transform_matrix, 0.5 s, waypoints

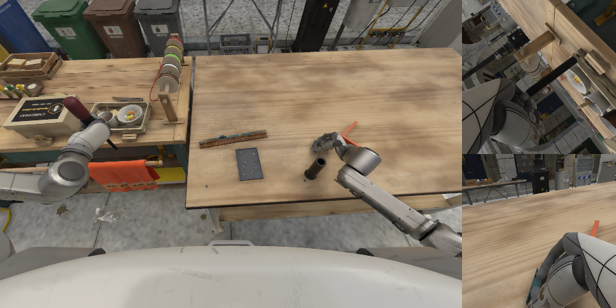R 591 -372 7, 34 53 -78, 84 -55 0, 5, tips 17 35 122, 18 65 124, 7 47 75, -11 44 66. L 520 458 238, 69 71 -9, -71 70 11, 0, tips 23 -67 113, 22 -45 68, 6 -43 69, -11 -40 64. Base. Head 0 58. Camera 123 0 683, 53 0 -85, 0 -100 0
right matrix: 0.427 0.837 0.343 0.591 0.648 -0.548 0.530 -0.372 0.631 -0.004 -0.776 0.007; gripper: 0.005; thumb: 0.017 0.035 0.122; index: 0.018 0.065 0.124; middle: 0.007 0.047 0.075; ring: -0.011 0.044 0.066
left matrix: -0.141 -0.706 0.694 0.520 0.011 0.700 0.714 0.458 -0.990 0.108 -0.091 0.238; gripper: 0.000; thumb: 0.023 -0.067 0.113; index: 0.022 -0.045 0.068; middle: 0.006 -0.043 0.069; ring: -0.011 -0.040 0.064
base: 0.000 0.000 0.000
head: 0.000 1.013

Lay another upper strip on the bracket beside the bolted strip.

right matrix: 0.335 0.904 0.267 0.616 0.701 -0.428 0.570 -0.379 0.629 -0.004 -0.777 0.022; gripper: 0.000; thumb: 0.017 0.037 0.121; index: 0.019 0.062 0.122; middle: 0.007 0.047 0.076; ring: -0.011 0.044 0.067
left matrix: -0.144 -0.705 0.694 0.519 0.006 0.701 0.713 0.457 -0.990 0.107 -0.097 0.239; thumb: 0.024 -0.070 0.112; index: 0.022 -0.046 0.065; middle: 0.006 -0.051 0.065; ring: -0.011 -0.047 0.058
